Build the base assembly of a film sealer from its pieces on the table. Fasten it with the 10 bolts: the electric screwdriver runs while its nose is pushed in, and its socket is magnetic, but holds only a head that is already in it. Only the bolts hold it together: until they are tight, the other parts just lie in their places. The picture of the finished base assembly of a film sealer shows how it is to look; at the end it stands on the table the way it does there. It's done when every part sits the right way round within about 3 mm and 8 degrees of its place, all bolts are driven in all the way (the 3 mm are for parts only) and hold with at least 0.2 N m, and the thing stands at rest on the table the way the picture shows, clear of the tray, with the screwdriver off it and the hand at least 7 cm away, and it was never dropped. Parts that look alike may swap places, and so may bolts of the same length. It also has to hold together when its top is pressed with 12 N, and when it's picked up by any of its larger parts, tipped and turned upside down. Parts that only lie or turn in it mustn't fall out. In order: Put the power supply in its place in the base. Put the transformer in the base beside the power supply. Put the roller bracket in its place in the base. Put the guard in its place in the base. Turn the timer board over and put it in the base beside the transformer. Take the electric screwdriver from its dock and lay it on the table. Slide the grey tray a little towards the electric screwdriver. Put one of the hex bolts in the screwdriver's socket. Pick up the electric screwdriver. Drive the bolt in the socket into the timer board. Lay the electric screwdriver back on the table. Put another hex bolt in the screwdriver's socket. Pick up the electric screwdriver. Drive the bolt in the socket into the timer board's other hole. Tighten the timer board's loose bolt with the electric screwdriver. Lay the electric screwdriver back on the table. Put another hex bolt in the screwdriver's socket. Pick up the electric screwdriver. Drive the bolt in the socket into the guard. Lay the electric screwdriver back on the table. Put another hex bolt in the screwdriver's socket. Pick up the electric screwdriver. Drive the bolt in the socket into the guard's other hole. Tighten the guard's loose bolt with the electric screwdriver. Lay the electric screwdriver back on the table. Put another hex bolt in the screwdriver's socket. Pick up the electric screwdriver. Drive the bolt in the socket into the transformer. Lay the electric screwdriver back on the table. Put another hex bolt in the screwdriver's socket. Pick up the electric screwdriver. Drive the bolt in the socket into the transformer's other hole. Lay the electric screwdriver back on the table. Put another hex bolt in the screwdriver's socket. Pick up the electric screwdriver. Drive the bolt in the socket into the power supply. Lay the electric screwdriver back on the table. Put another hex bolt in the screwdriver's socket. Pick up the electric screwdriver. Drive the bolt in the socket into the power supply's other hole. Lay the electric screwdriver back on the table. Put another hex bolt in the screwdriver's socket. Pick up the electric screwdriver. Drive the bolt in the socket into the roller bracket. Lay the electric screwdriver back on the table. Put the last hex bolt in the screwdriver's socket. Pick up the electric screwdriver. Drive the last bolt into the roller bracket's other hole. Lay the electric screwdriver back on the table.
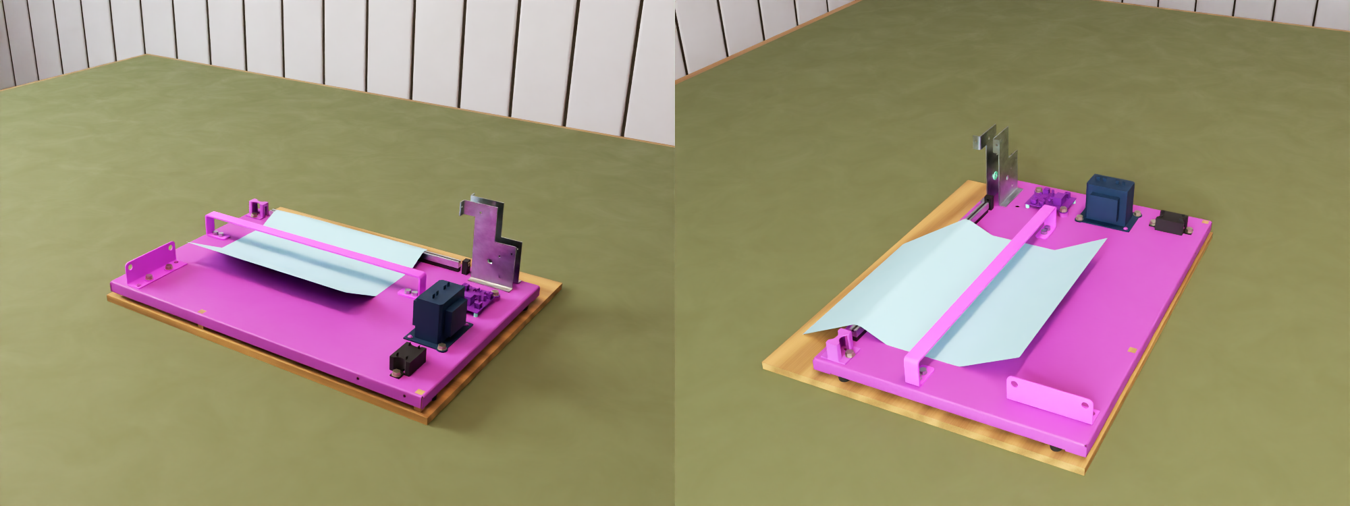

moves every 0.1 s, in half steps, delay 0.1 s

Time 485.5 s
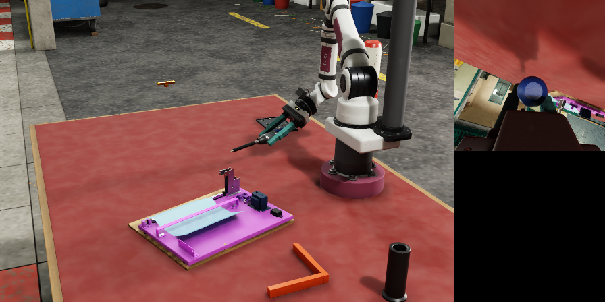C523 R525658650427551454567539437030

R494482452533452519500
R495482454533450519500
R495480456532450521500
R494480458530452523500
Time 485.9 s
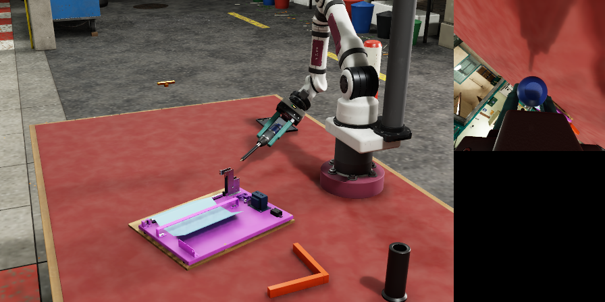C523 R524654641438555444577558471030

R494478460528452522500
R496478460528450522500
R496480462526450524500
R496482462525450526500
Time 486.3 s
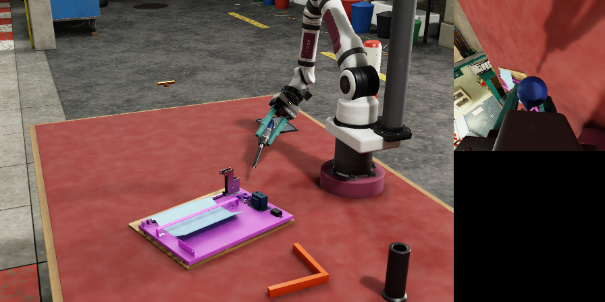C523 R523650632451559436569571514030

R496482462523450527500
R494480462523450527500
R493480464521450527500
R495480464521448527500
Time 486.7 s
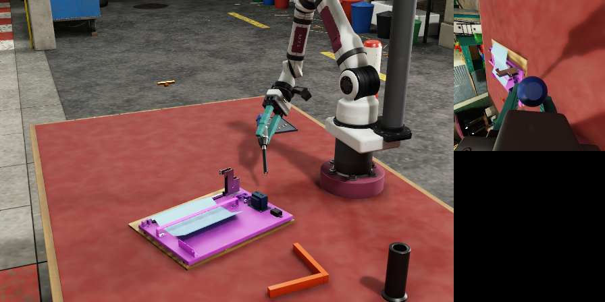C523 R522647624465564432543576549030

R495480466519448528500
R495482466519448528500
R493482464517450528500
R493480464517448528500
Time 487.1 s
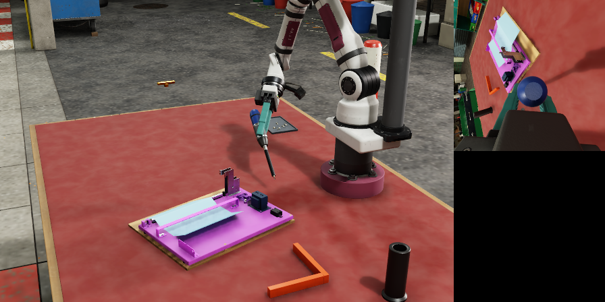C523 R521643616479569431504571570030

R493478466514448530500
R490480467512448529500
R491482465512448529500
R491482463512448529500
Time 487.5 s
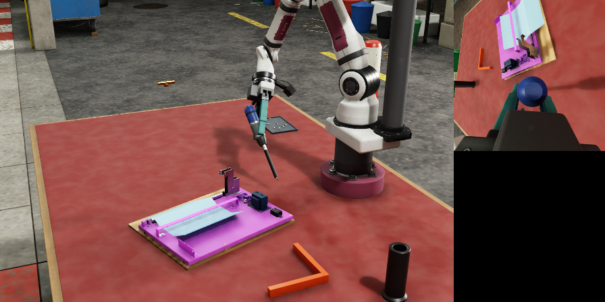C523 R519639609491574433462560571030

R491480463510446529500
R491480463508446528500
R490480461508446528500
R490480461507446528500
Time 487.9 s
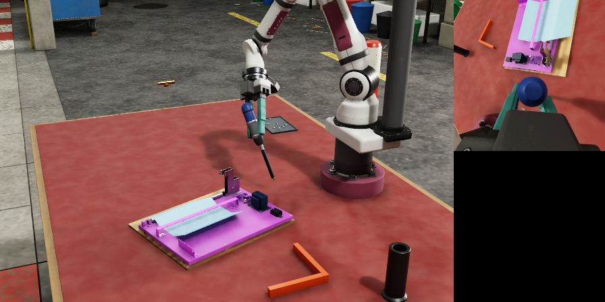C523 R517635601501579439426542553030

R490482461507446528500
R490482459507446528500
R490480459505446526500
R486480458503446525500
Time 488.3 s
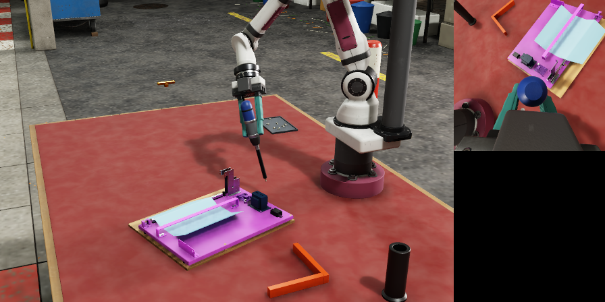C523 R515631591510584447403520514030

R484484460503448525500
R481490461503452523500
R483496464502460521500
R486502470501468516500
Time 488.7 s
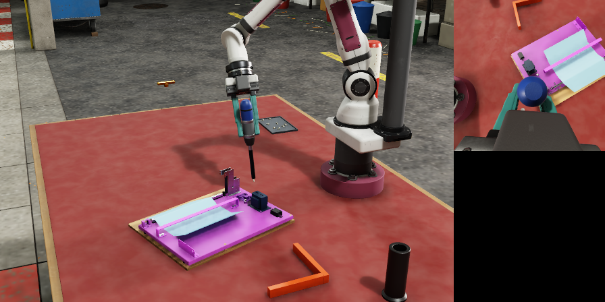C523 R511629582513588454402504479030

R488508481500478510500
R492510490499488506500
R495510497
R498506500500500500500
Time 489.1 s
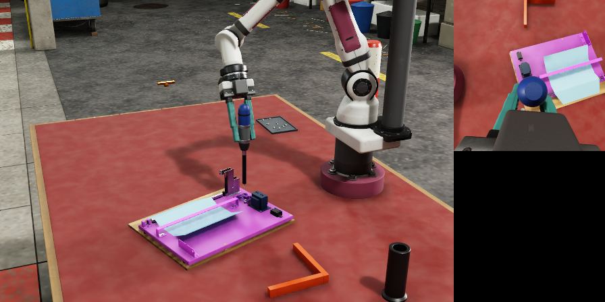C523 R509631580513589455405498468030

R500502500
R500500500
hold
hold
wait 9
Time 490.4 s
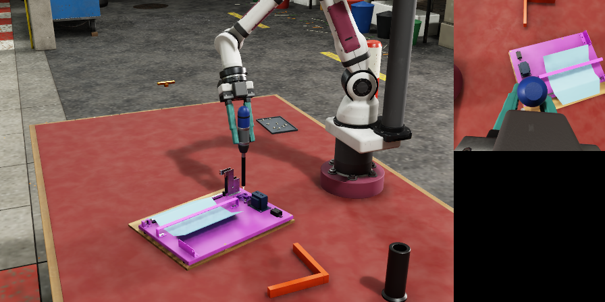C523 R509631580514589456405499469030

hold
hold
hold
hold
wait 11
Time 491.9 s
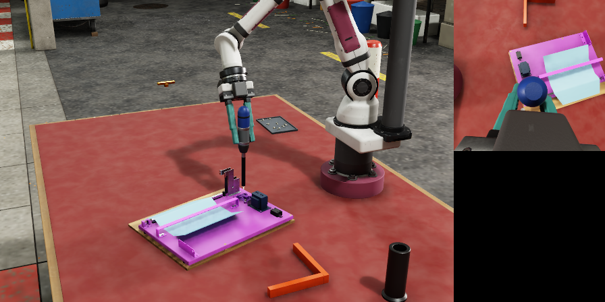C523 R509631580514589456405499469030

hold
hold
hold
hold
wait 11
